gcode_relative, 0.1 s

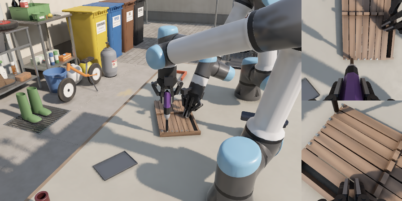R 323 -18 813, 22 38 -90, 87 -50 0, 9. L 376 137 955, -1 0 -100, -89 -45 1, 29. Camera 72 1046 1454, 34 -82 -47, -93 -38 -2

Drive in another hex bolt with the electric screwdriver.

T1 G91 G1 X0.0 Y0.0 Z0.0 A0.0 B0.0 C0.0 S9.5
T2 G91 G1 X0.0 Y0.0 Z0.0 A0.0 B0.0 C0.0 S18.3
